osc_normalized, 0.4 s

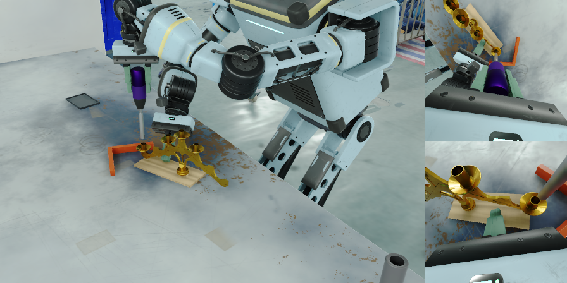R 503 12 781, 53 49 -70, 68 -74 0, 0. L 547 -37 982, 0 0 -100, 87 -50 0, 36. Base. Camera 1000 1012 1442, -48 -73 -48, -84 54 1

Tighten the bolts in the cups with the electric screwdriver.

[-0.002, -0.001, 0.040, 0.000, 0.000, 0.000, 1.00, 0.002, 0.015, -0.046, 0.000, 0.000, 0.000, 0.99, 0.000, 0.000, 0.000]
